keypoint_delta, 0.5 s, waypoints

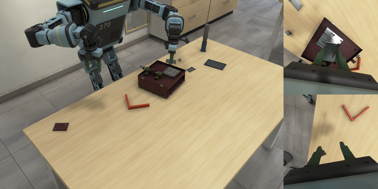R -264 722 1136, 0 100 0, 96 0 -27, 58. L 190 816 1390, -3 100 -2, -19 -2 -98, 38. Base. Camera 1768, 0 62 78, 100 0 0

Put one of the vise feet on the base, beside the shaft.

R500500500500500501500499501 L478520499544501520464499484
